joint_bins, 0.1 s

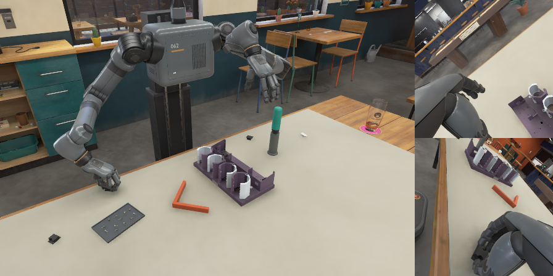R joints -34 31 28 112 77 -81 -73, 275 -467 16, 0 -1 -100, 63 78 -1, 23, tips 17 27 123, 25 67 124, 6 66 124, -13 40 64. L joints 47 43 -38 137 40 -112 71, 484 78 341, 0 0 -100, -100 0 0, 96, tips 17 13 122, 29 -106 123, 6 -107 125, -18 -107 121. Torso joints 678. Base. Camera 1193 -602 731, -72 47 -51, 55 84 -1

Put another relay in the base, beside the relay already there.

128 128 128 128 128 128 128 6 128 128 128 128 127 128 128 127 128 128 128 127 128 128 128 128 128 128 128 255 128 128 128 128 128 128 128 128 128 128 128 128 128 128 128 128
